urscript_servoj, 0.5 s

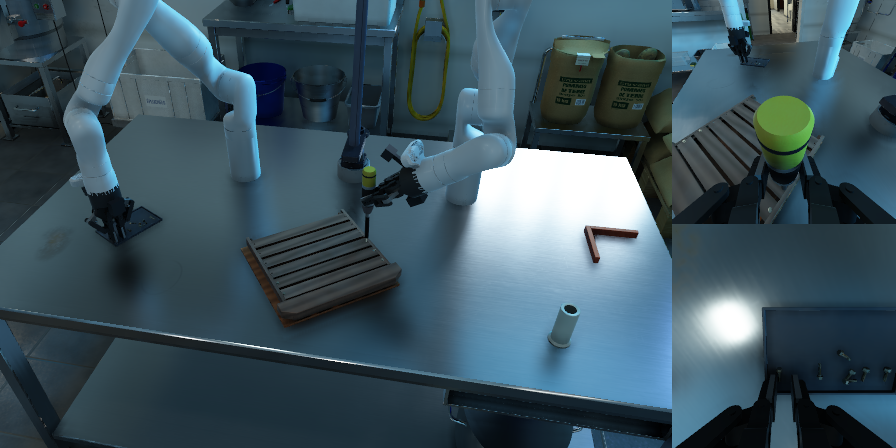R joints -21 41 15 109 -18 33 -71, 433 -556 31, 0 0 -100, -88 48 0, 15. L joints 2 32 6 122 -60 68 -26, 362 104 182, -19 -79 -58, -97 24 0, 31. Camera 1415 218 914, -78 -15 -61, -19 98 0
servoj([-0.3731, 0.7087, 0.2578, 1.8950, -0.3123, 0.5771, -1.2317]) # right
rq_move(210) # right
servoj([0.0304, 0.5558, 0.1089, 2.1269, -1.0535, 1.1879, -0.4539]) # left
rq_move(161) # left

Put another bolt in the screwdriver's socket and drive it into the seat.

servoj([-0.3745, 0.7120, 0.2568, 1.8947, -0.3135, 0.5739, -1.2302]) # right
rq_move(230) # right
servoj([0.0245, 0.5577, 0.1103, 2.1318, -1.0525, 1.1839, -0.4388]) # left
rq_move(254) # left
